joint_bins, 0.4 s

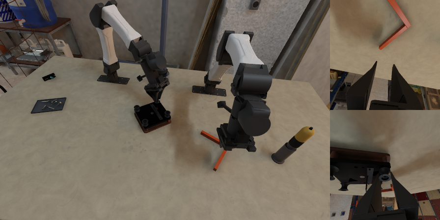R joints 60 6 115 29 90 -2, 251 23 63, 26 44 -86, -88 48 -2, 26. L joints -3 35 57 70 92 3, 509 328 129, 31 5 -95, -11 99 1, 38. Camera 841 160 618, -68 -11 -73, -17 99 1

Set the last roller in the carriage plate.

128 130 126 128 128 128 55 128 128 128 128 128 128 129
